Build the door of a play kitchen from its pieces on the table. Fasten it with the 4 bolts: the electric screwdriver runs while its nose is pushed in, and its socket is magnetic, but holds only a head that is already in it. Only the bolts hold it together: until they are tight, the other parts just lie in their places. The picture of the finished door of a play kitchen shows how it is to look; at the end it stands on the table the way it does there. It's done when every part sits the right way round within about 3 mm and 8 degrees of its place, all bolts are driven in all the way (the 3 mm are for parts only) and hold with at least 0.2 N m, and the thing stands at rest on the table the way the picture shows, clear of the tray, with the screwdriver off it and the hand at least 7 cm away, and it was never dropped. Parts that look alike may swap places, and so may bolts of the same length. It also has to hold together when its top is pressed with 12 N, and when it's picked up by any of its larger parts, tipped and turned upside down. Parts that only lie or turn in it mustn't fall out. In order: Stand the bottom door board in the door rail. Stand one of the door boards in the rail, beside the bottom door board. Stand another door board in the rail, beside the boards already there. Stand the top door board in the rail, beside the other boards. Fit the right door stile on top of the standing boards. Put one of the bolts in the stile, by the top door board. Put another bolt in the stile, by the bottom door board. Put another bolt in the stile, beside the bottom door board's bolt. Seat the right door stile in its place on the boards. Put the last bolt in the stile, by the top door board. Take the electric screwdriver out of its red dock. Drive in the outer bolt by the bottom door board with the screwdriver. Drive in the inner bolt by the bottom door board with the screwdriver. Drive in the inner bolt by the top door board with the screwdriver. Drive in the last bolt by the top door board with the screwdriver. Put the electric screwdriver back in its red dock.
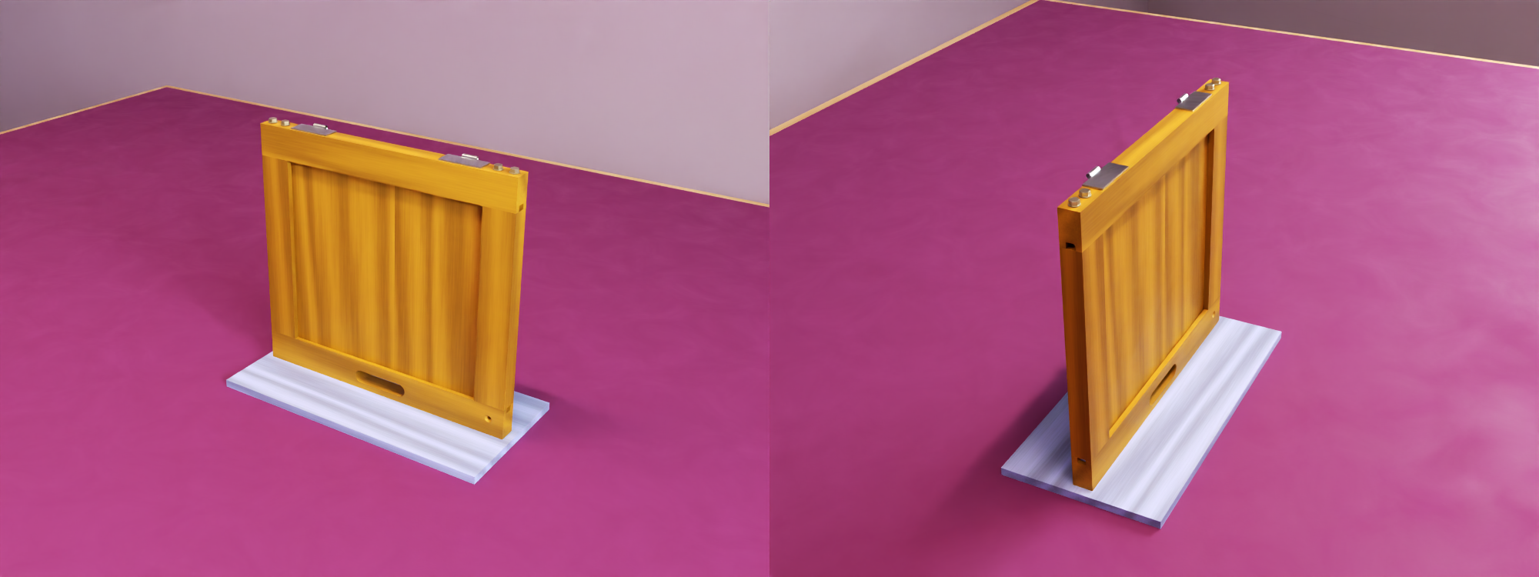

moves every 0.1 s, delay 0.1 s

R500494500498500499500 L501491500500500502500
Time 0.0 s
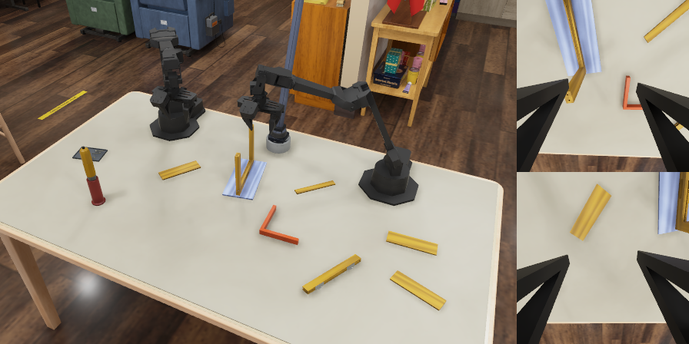C538 R432706583500600501591501458066 L505706565502600500591498458066

hold
hold
hold
hold
hold
L500492500500500503500
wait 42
R501496499 L502491498
R506504496499497496500 L506490491500498503500
R513514492500495491500 L511490481500495504500
R522527487502491485500 L518491466500492505500
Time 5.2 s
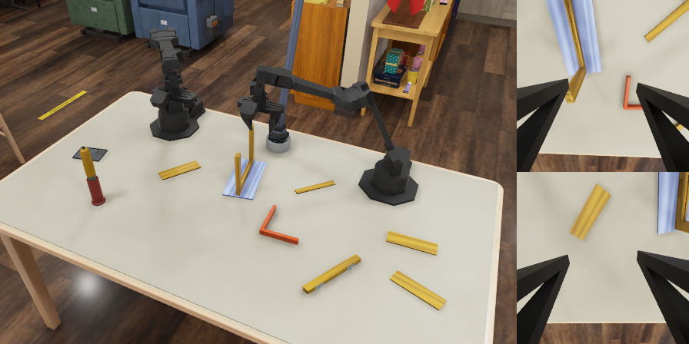C538 R433706582502600501592499460066 L505707564502600500591498458066

R529537482502489479500 L524492453500489505500
R535541479501489473500 L529498446500486505500
R538542476499490469500 L533503443499485504500
R539542472496494466500 L536507444499485504500
R537541469494499465500 L538510444499485503500
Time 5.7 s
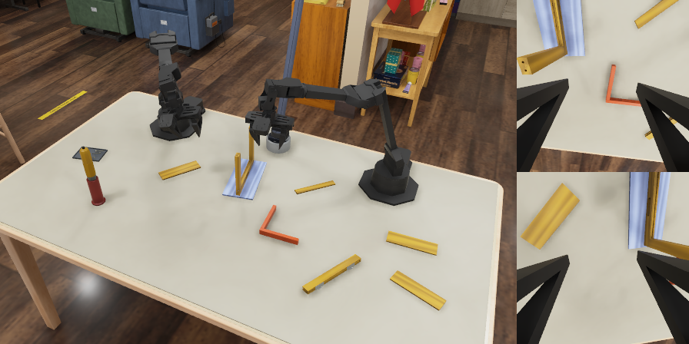C538 R446722575533594506592470475066 L515711545501600501597499474066

R531538467492504467500 L539511445499485503500
R523533467492508471500 L540510445499485503500
R514524471493510478500 L540507446499485504500
R508516478495509485500 L539507447499485503500
R504507486 L538511447499485502500
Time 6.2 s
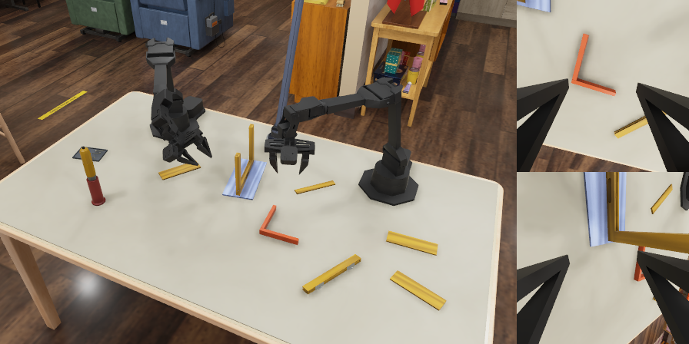C538 R456738563567574495572434477066 L530720523501600502600499495066

L538515447500485501500
R501498496499502498500 L540515447499485501500
L542515446499485501500
L542516447499485501500
L541517447499486501500
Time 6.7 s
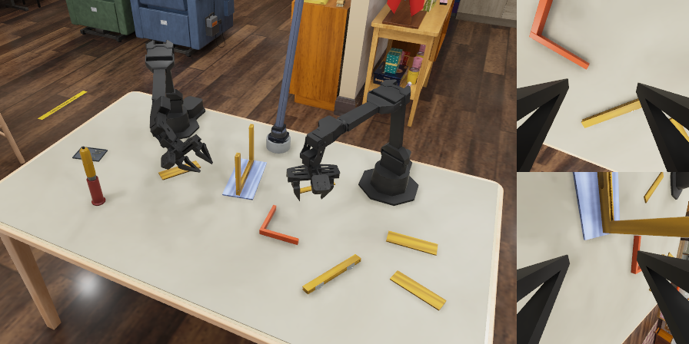C538 R457739561570571492568431475066 L546728501501600502599499516066

L541515447499485502500
L542512446499485502500
L544512446499485502500
L545512445498485502500
L545513446498485501500
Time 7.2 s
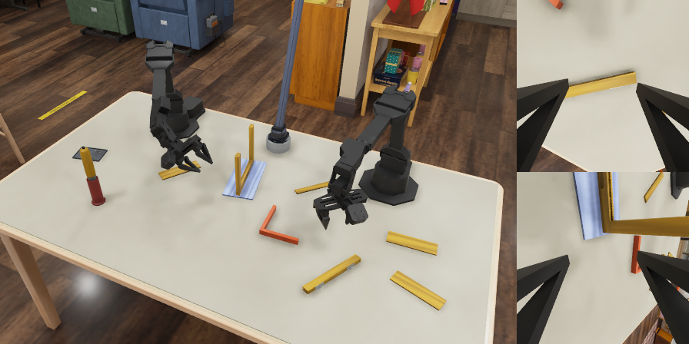C538 R457740561570571492568431475066 L562735482500600503594499534066

L545514447498485501500
L546513448498485501500
L547512449498485501500
L548512449498485501500
L548513449498485501500
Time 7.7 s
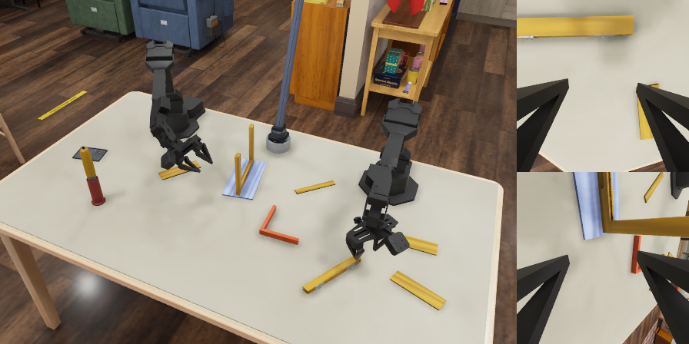C538 R457740561570571492568431475066 L581743462499600503584499553066

L548513449498485501500
L547514451498486501500
L541520459498488501500
L532527470498491501500
L518528483498494501500
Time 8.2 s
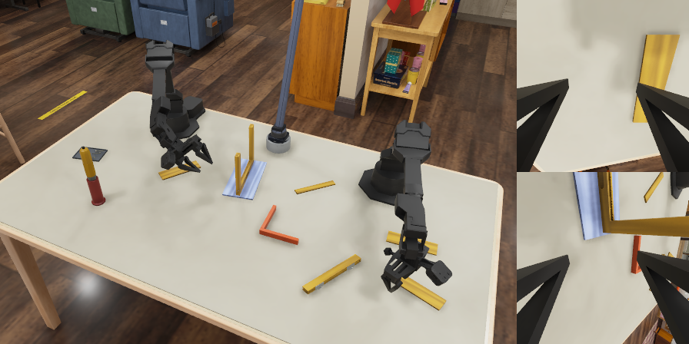C538 R457740561570571492568431475066 L602753442498600503571499570066

L506523491498497500500
L500512496
L498505499
L498499499499500500500
hold
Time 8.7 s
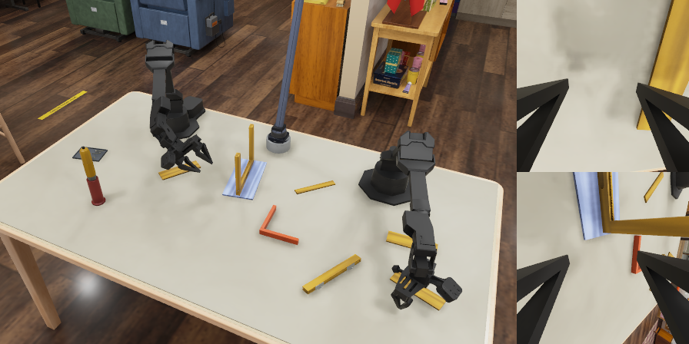C538 R457740561570571492568431475066 L605762440498600503568499573066

hold
hold
hold
hold
hold
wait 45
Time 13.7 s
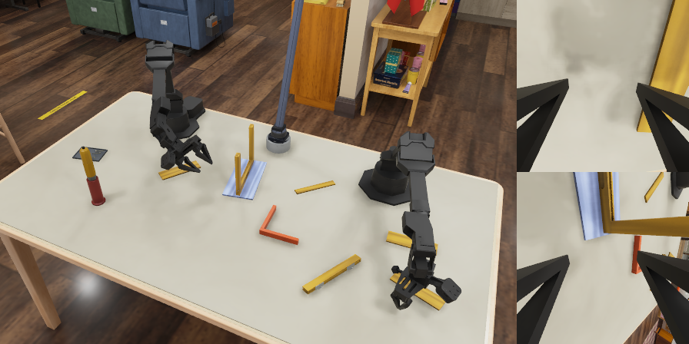C538 R457740561570571492568431474066 L605762440498600503568499573066

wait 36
L501490499
L506482502496500501500
L513477509494500501500
L524473517493500501500
L531475523
L533484526
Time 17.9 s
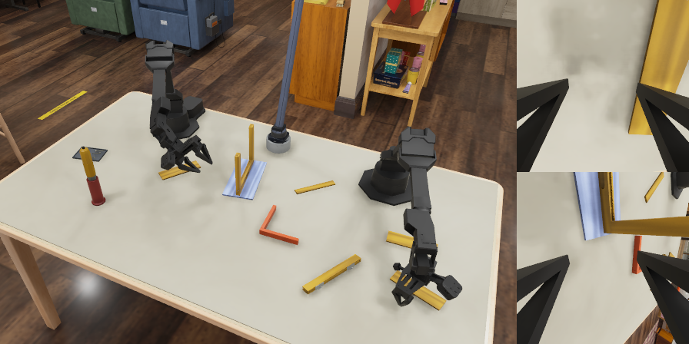C538 R457740561570571492568431474066 L609761445498600502569500572066

L528496524496499500500
L518508516498500500500
L508513508499500500500
L503511502
L501508500
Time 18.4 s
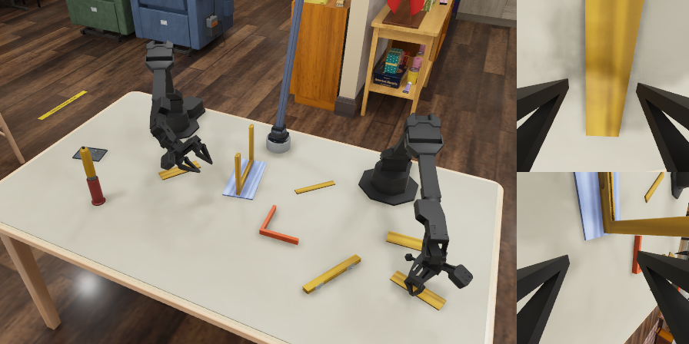C538 R457740561570571492568431474066 L618766453498600502568500573066

hold
hold
hold
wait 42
L501498498499500500460
L501498498499500500460
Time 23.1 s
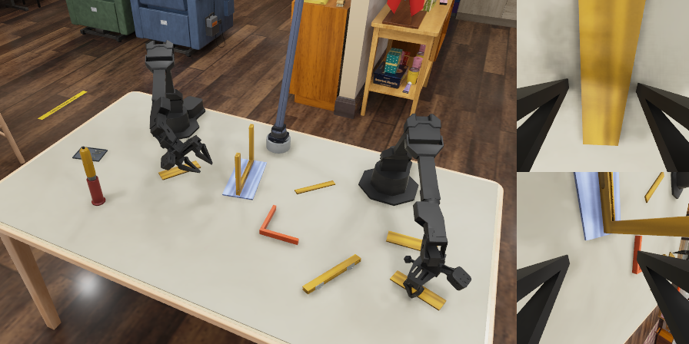C538 R457740561570571492568431474066 L618768454498600502569500573066

L501498498499500500460
L499498498499501500460
L499498498499501500460
L499498498499501500490
R504493496498501501493 L497490496498501500490
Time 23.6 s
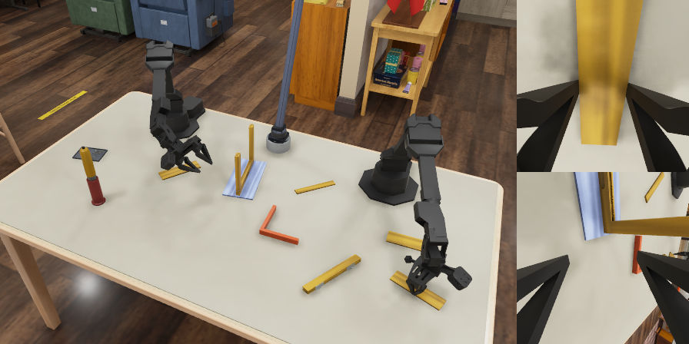C538 R457740561570571492568431474066 L618768454498600502568500573043

R510490491498503505500 L495474492496501501490
R521485485498506510482 L490456491494501502500
R533477479496510515500 L482440492493501503500
R542471474493512517481 L470435497492502506500
R548465468488514516500 L455443504492503509500
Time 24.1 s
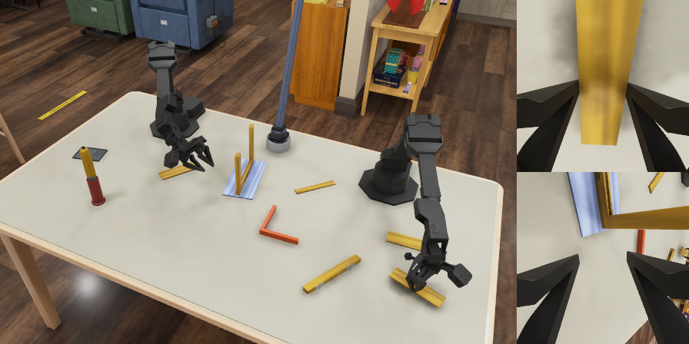C538 R462738557560579488572440466041 L616760454496600502569501573043

R550460465483513513490 L442456510493503512500
R550456464479512510500 L433464516493503514500
R550452466477510507500 L429469521494503515500
R551450467476507504500 L429470523494503516500
R553450469475504502500 L431470525495502516500
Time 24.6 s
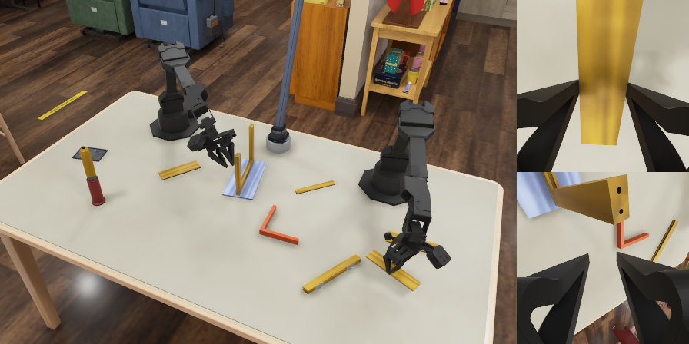C538 R480726546542583464575446462026 L595750459482598498570514570043

R556451472474502501500 L432470526495502517500
R557452478475500500500 L433468529496501517500
R555454486476499499500 L433467532497501517500
R547458493479498498500 L435466537498501517500
R535465496483498497500 L438467540499501517500
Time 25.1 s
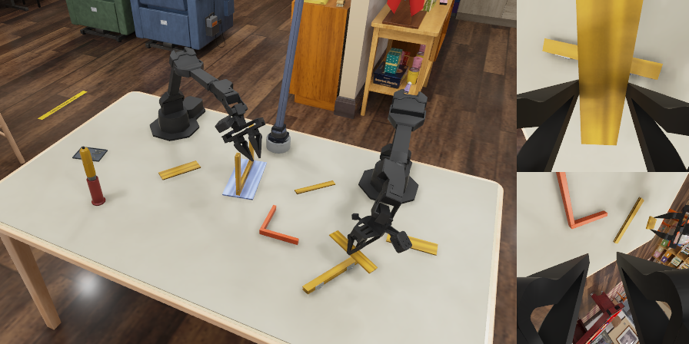C538 R502712537538570439575438477026 L568743470462592497567530568043

R523472497488499498500 L441467543500500518500
L445467545501500518500
R504483497495500498500 L447467547501499518500
L450468550502499517500
L453468552504499517500
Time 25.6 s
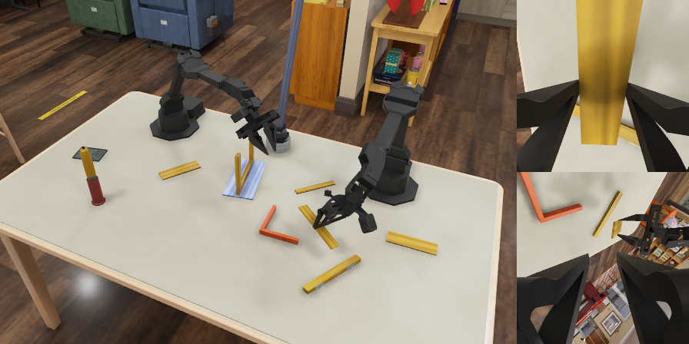C538 R512706536540561431575435486026 L543735490441581501559542570043

L456467555505499517500
L461467555506499517500
L466468553506498516500
L473471547506498514500
L481474537505498511500
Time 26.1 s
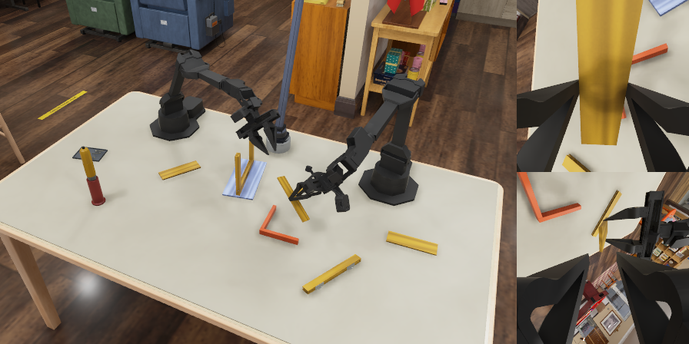C538 R512706536540560431575435487026 L527727512426567508549545575043

L489478526503499508500
hold
hold
hold
L499488501
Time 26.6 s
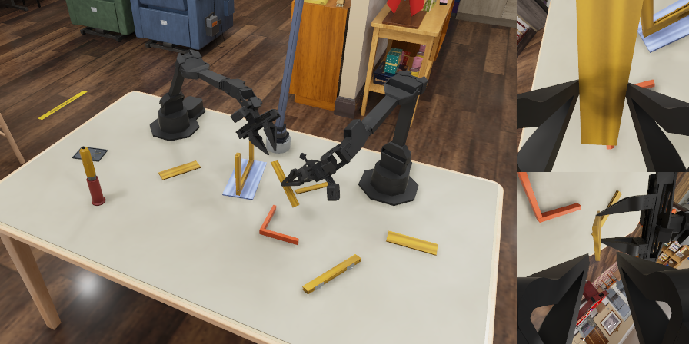C538 R512706536540560431575435487026 L523724520422562511546544577043

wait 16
R500491496497500499492
R501496491
R503503487497501499500
R506507484
R507506484
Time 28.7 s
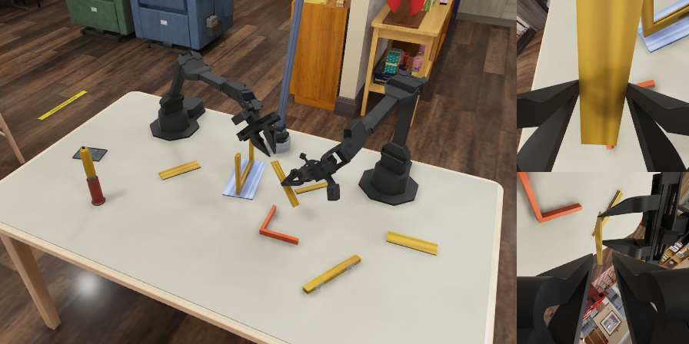C538 R513709534540561431575435486018 L523724520422562511546544577043

R508503487497501498500
R506497491
hold
hold
R502486498
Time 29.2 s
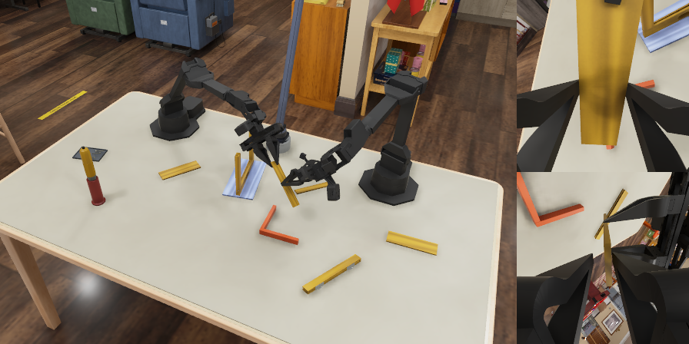C538 R515714530539561430575435485018 L523724520422562511546544577043

hold
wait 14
R501486499497500498482
hold
hold
R500487498498500499500
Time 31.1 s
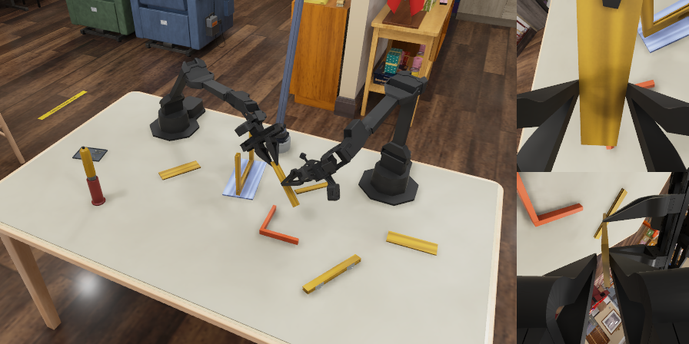C538 R515714530539560430575435486006 L523724520422562511546544577043

hold
hold
hold
hold
hold
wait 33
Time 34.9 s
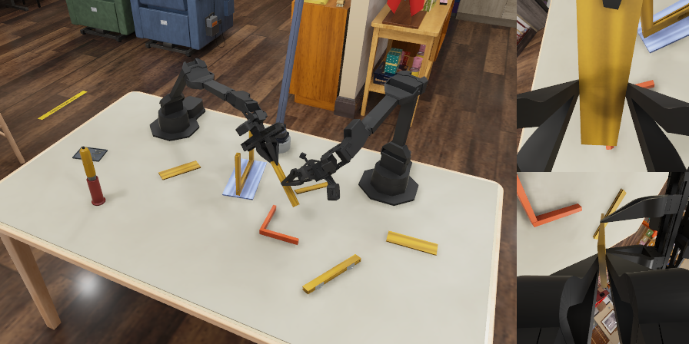C538 R516714530539560430575435486005 L523723520422562511546544577043

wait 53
L499489500498499503517
hold
hold
hold
L500488501
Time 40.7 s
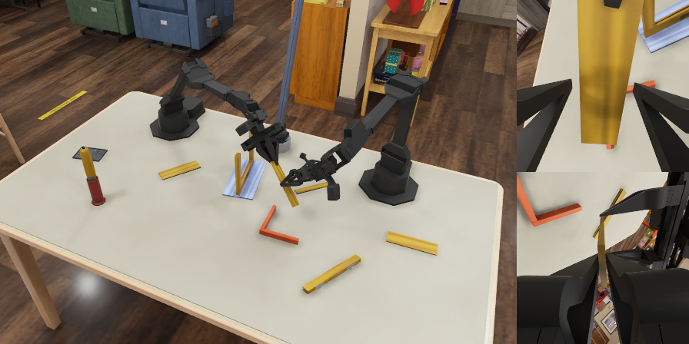C538 R515714530539560430575435486005 L523724520422562510545544578060

L505484501498501502500
R498488500 L512480501
R492484506501500501500 L516475504496506504500
R485480515505500503500 L515475508492511507500
R476482528511499508500 L498490518488519510500
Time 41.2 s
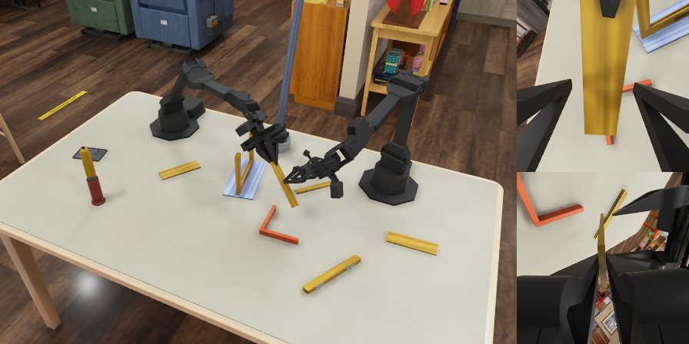C538 R514716531537564433577438484005 L527720521421561513548547574060

R470481539516499511500 L477508529485525513500
R464484548521498514500 L462523538482529515500
R462489555525496515500 L456533544481530516500
R462487560526494515500 L457536545479527517500
R462483561526493514500 L461538544479524518500
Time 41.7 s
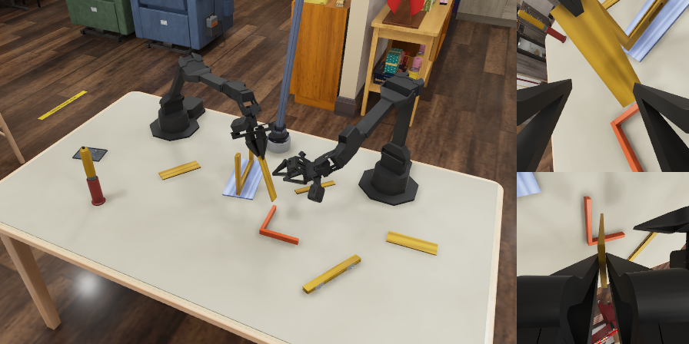C538 R503720547524587456588462472005 L517727533419552529559571538060

R462482558523493512500 L467538541480521516500
R461483550518493508500 L473535538482517514500
R463487535511495503500 L480527529486512511500
R467490520 L486520521489508508500
R473492509500500497500 L492511512
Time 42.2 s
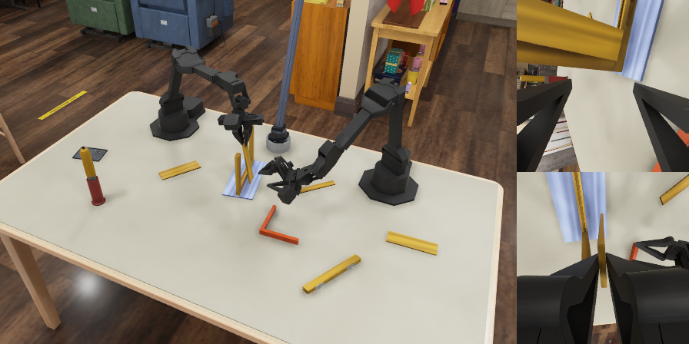C538 R487721567511599487595486473005 L505743550419544539547588497060

R479492504
R487489503 L498500501499500501500
hold
hold
R499483501
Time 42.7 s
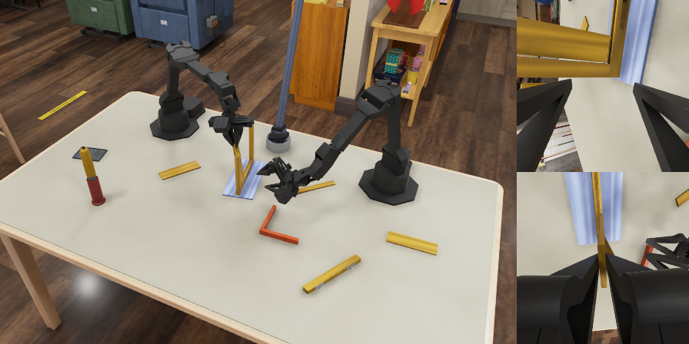C538 R482724568512599488595485472005 L504745551419544539546589495060

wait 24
R499484500
R499486500
R498488500497500497500
R497489499
R497489499
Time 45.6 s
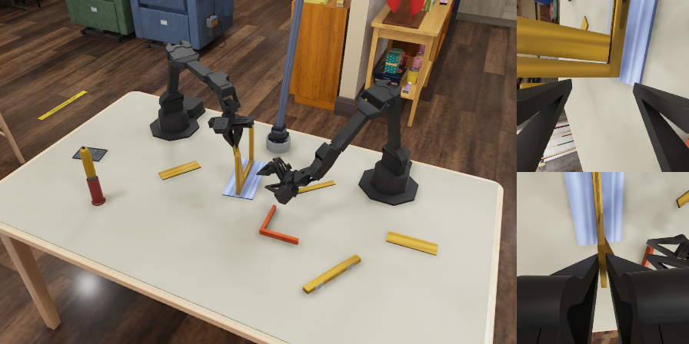C538 R482725568512599488595485472005 L504745551419545539546589495060

R496489499
R496487500
R494485501
R493486501 L498496500
R492486501
